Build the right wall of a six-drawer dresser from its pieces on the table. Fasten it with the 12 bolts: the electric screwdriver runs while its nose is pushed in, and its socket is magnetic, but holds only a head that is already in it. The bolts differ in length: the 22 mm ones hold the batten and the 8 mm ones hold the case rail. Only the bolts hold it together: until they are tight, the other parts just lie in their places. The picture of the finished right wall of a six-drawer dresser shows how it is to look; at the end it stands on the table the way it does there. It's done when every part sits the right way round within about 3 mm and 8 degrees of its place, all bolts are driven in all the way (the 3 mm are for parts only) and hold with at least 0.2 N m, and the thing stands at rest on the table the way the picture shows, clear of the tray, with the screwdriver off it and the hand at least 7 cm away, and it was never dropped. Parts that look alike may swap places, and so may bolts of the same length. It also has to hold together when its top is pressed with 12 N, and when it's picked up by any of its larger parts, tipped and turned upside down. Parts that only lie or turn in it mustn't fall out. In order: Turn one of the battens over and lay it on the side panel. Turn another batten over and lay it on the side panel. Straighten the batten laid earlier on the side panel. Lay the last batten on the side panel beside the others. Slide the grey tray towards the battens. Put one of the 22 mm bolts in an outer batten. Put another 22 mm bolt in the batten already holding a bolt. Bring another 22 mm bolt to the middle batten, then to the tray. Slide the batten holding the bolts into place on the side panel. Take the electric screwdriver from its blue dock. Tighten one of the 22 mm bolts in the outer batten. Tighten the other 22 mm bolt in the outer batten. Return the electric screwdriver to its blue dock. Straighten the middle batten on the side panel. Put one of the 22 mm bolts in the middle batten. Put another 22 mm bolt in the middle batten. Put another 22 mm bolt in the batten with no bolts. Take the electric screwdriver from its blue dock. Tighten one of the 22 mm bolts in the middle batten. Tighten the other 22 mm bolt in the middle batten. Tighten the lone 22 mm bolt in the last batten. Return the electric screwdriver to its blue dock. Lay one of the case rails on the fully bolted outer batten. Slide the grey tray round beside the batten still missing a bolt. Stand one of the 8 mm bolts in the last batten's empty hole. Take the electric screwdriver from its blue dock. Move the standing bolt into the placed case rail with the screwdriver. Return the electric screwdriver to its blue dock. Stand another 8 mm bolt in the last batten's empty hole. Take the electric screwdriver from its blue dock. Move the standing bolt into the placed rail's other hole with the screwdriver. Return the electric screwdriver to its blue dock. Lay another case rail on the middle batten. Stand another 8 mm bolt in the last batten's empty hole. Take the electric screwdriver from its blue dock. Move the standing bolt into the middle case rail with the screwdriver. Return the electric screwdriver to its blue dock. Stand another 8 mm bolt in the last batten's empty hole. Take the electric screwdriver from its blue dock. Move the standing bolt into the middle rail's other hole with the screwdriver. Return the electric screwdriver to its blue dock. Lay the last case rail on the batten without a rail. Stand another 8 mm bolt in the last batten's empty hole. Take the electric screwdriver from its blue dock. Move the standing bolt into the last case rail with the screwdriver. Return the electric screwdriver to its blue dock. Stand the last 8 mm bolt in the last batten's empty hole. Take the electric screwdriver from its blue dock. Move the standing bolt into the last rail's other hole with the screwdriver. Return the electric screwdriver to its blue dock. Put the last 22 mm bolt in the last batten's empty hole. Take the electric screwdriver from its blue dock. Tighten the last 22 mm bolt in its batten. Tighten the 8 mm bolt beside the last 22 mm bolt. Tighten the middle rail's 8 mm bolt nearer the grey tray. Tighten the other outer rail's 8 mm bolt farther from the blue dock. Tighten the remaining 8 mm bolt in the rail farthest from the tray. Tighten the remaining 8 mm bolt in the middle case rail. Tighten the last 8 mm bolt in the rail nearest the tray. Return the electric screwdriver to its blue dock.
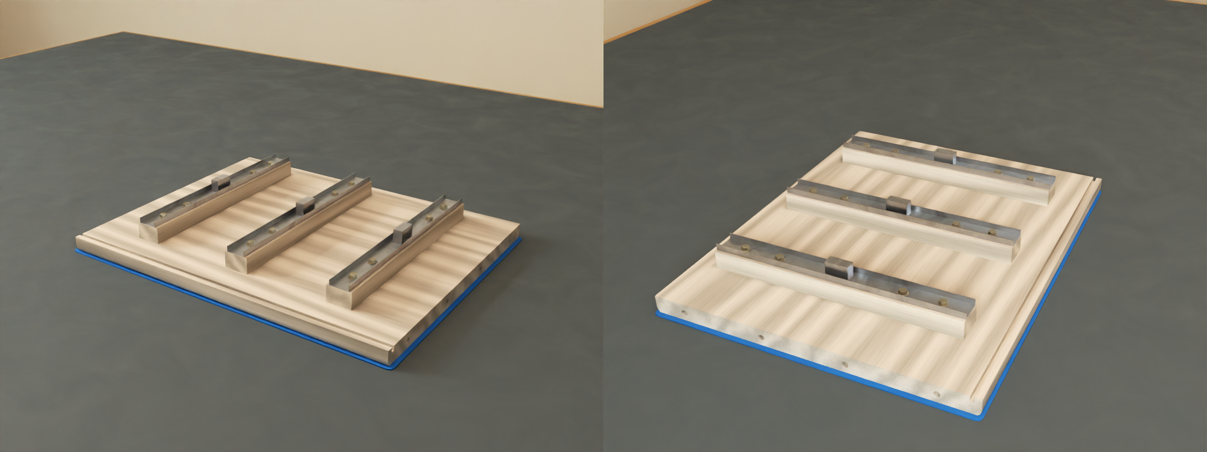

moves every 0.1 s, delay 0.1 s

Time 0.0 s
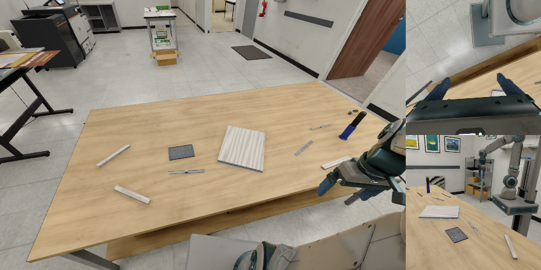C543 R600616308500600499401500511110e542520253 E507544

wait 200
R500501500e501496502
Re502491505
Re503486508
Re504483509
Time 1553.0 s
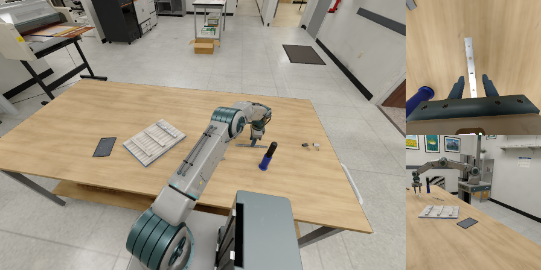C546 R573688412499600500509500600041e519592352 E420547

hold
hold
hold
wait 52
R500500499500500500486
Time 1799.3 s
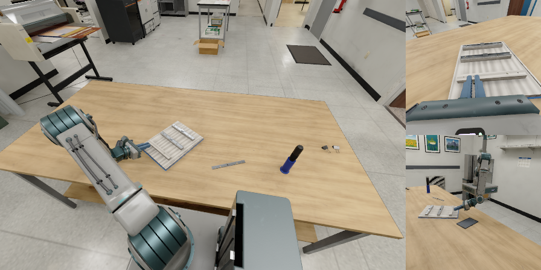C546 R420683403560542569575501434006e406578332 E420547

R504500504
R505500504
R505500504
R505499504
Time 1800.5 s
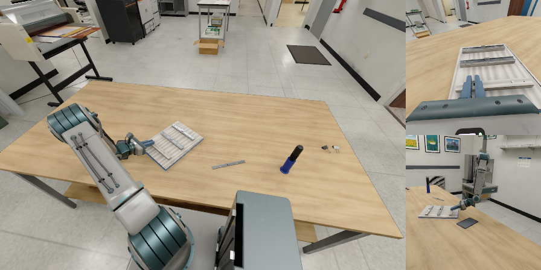C546 R424682408560542569575501434006e408578335 E420547

R500503500
R500503500
R500503500
R500503500
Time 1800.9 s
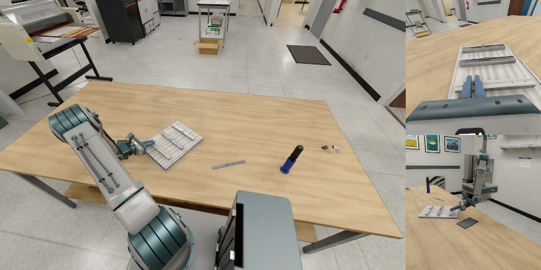C546 R425684409560542569575500434006e408579335 E420547

R500502500
R500501500
R500501500
R500502500
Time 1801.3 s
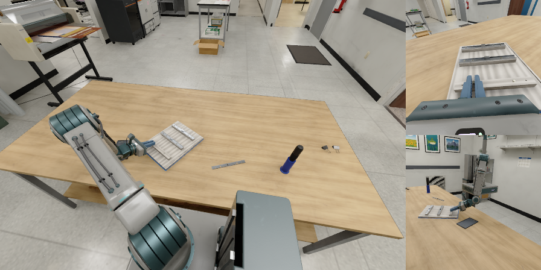C546 R425684409560541569575501434006e408580335 E420547

hold
R500500500
hold
hold
hold
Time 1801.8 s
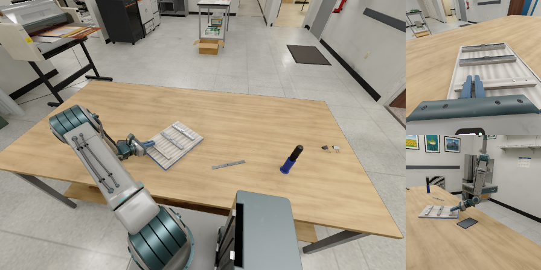C546 R425684409560542569575501434006e408580335 E420547

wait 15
R500499500
hold
hold
R499501500
R499502500
hold
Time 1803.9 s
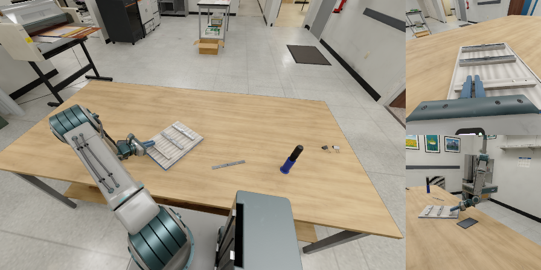C546 R424684409560542569575501434006e408580335 E420547

R500502500
R500502501
R500502501
R500502501
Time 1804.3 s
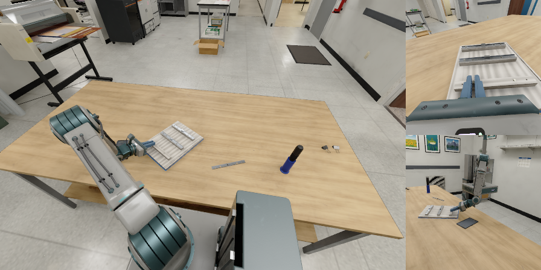C546 R424685409560542569575500434006e407581336 E420547

R500500500
hold
hold
hold
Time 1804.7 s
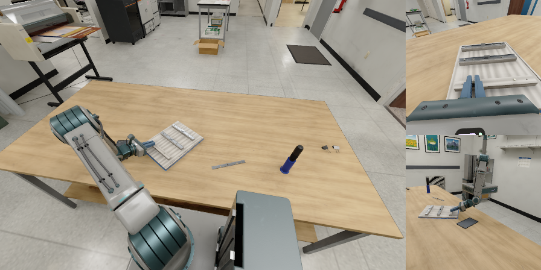C546 R424685409560542569575500434006e407581335 E420547

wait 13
R500500501
hold
R500501501
hold
R500502501
R500500500
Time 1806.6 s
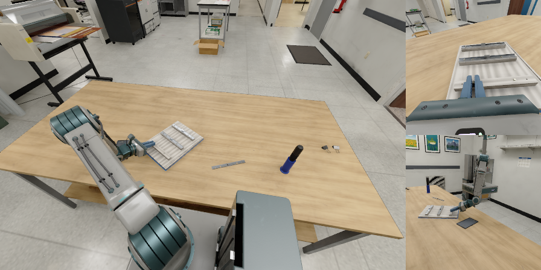C546 R424686409560542569575500434006e407581336 E420547

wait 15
R500500501500500500515
R500500501500500500508
hold
hold
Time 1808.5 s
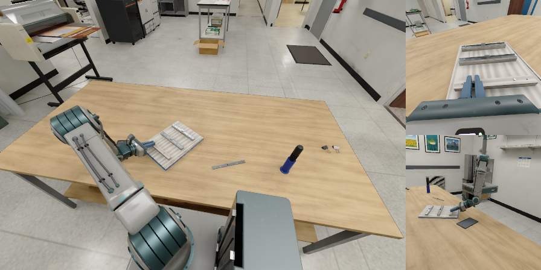C546 R424685409560542569575500434006e407581336 E420547

hold
hold
hold
hold
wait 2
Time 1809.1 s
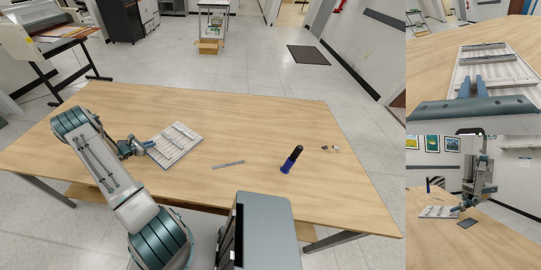C546 R424686409560542569575501434014e407581335 E420547

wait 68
R499498499
R498496497
R497491496
R498486495
R502480495499500500500
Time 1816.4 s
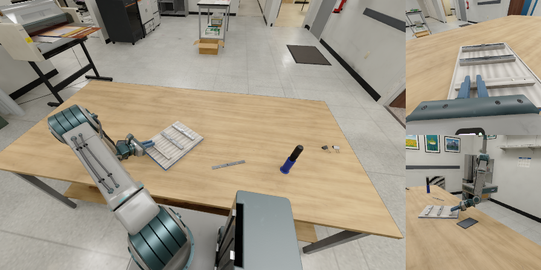C546 R424682407560542569575501434014e408578334 E420547

R509478495496499499500
R522479495492497499500
R535483493489496498500
R546486491486494498500
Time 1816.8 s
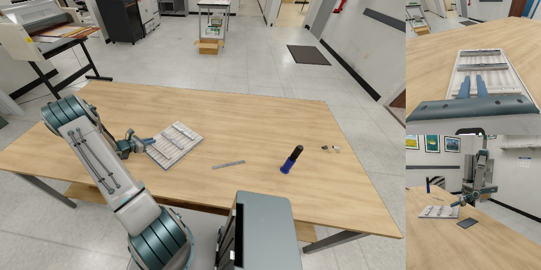C546 R430675406558546567577495437014e412570333 E420547

R550487489485493498540
R553487488484492498540
R554488488484492498540
R554488488483491498512
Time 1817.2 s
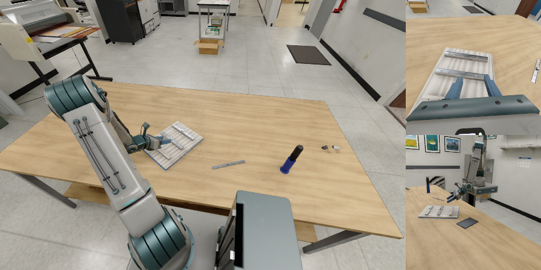C546 R452669401552559561584478450058e428553332 E420547

R555488488484491498500
R555487488484491499500e543473494
R555487489485490499500
R554487490485490500500
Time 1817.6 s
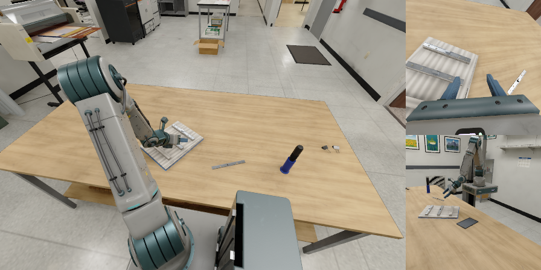C546 R475664396546571553589467467061e445542329 E420547

R552488489485489500500
R551487489486489500500
R551488489486488500500
R551488489486488501500
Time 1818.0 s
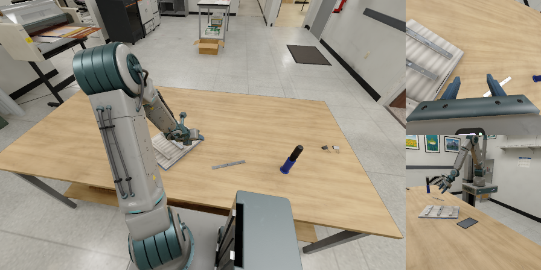C546 R496659392538581545592463489061e457535325 E420547

R551489490486488501500
R552488490487488501500
R551489490487487502500
R553488490488487502500
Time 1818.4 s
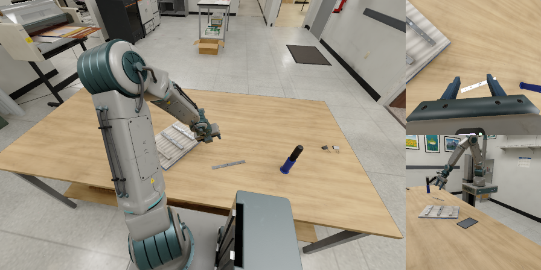C546 R517654388529589535593465513061e459536326 E420547

R554488490488487502500
R554487489488486503500
R553488488488486503500
R553488488489486504500
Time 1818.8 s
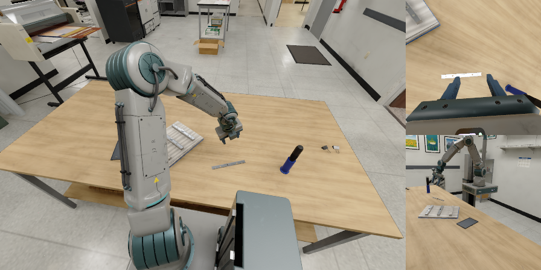C546 R538649384520595524589472536061e469539331 E420547

R552488487489486504500
R553487489490486505500
R553487490490486505500
R554487490491486505500
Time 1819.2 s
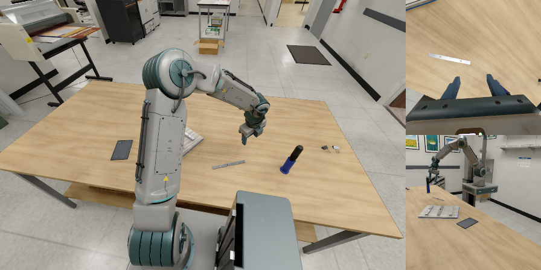C546 R560644379509599513581485557061e485544337 E420547

R553488489491485505500
R552489489492487505500
R551492490494489505500
R547496491496492504500
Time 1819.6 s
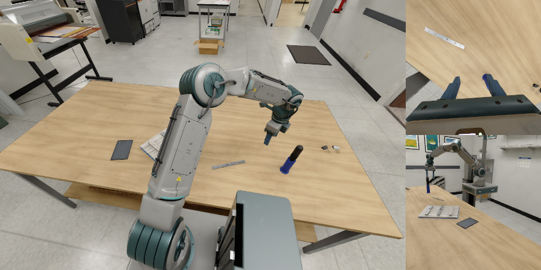C546 R579640376502600503571496570061e499551339 E420547

R545499490498495502500
R542499490
R541499490
R538500491
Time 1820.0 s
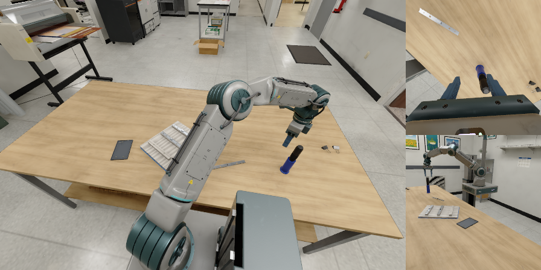C546 R597639372499600500566501575061e516561339 E420547

R534501493
R526501495
R518500497500500500500
R509499499
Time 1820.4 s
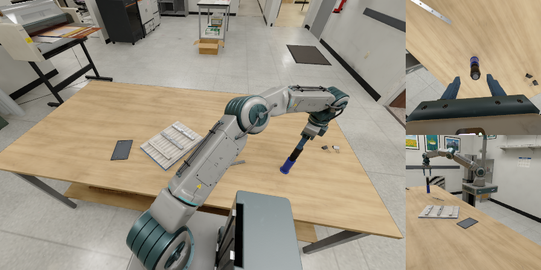C546 R610639369499600500566501575061e529571336 E420547

hold
hold
hold
hold
hold
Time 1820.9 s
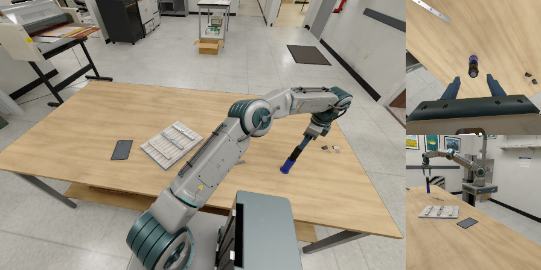C546 R611639369499600500566501575061e530572335 E420547

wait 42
R500501500500502500500
R500503500500506500500
R499507501500512500500
R499512501500518500500
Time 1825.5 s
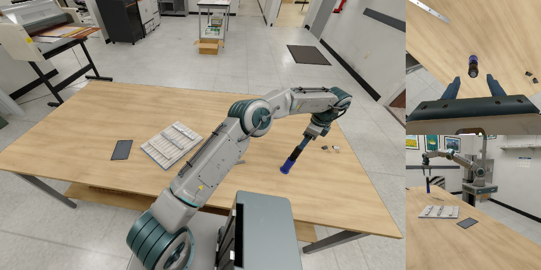C546 R611639369499600500569501572061e530572335 E420547

R499517501499520500500
R499523501499517500500
R499528501500512500500
R499531500
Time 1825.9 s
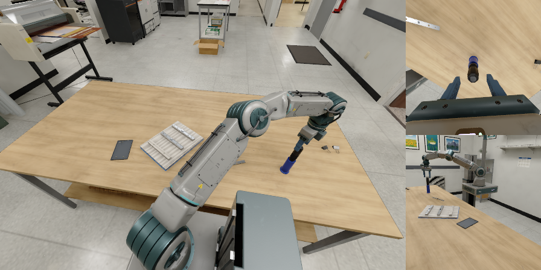C546 R610647370499600500586501551061e530576338 E420547

R499532499500502499500
R498531500
R498527501500500500500
R499520500
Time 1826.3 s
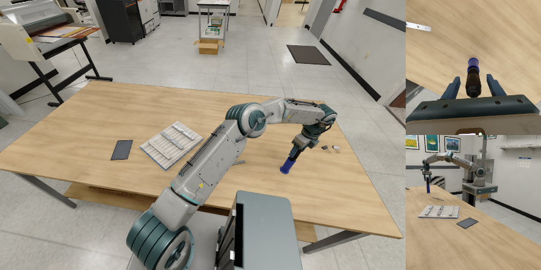C546 R610660370499600500588501548061e530580341 E420547

R501512499
hold
hold
hold
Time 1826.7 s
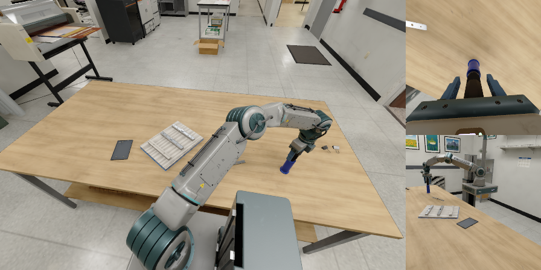C546 R610664369499600500587501548061e531582341 E420547

R500500500
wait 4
R500500500500500500460
R500500500500500500460
R500500500500500500460
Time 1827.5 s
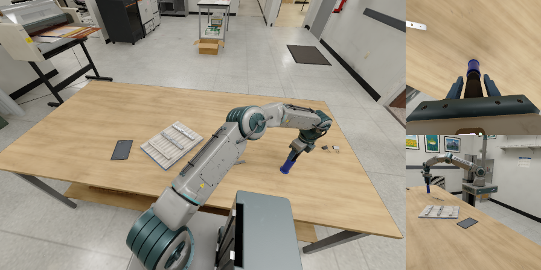C546 R610665369499600500587501549029e531582341 E420547

R500500500500500500490
R500500500500500500490
R500500500500500500490
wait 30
R500498500
R500495500
R500490500
R499482500
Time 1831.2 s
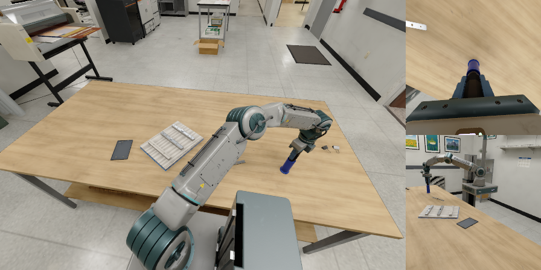C546 R610664369499600500587501549029e530581340 E420547

R499475500
R500470500
R501467500
R501464500
